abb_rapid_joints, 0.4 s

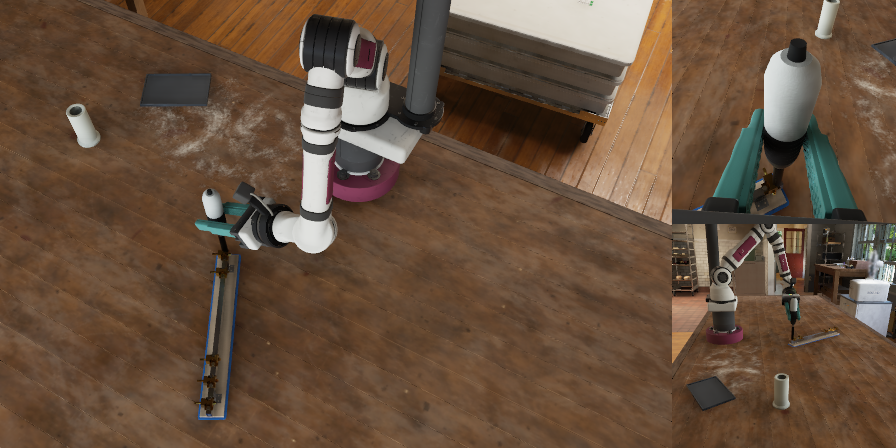R joints -16 38 124 -89 80 -41, 309 -127 896, 0 -88 -47, -100 0 0, 30. Camera 763 382 1848, -48 -27 -84, -49 87 -1
MoveAbsJ [-15.8,38.0,124.5,-89.0,80.2,-41.2], vmax, fine, tool0;
g_MoveTo 29.6;

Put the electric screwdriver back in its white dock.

MoveAbsJ [-15.9,36.1,124.9,-89.1,80.7,-42.6], vmax, fine, tool0;
g_MoveTo 0.0;
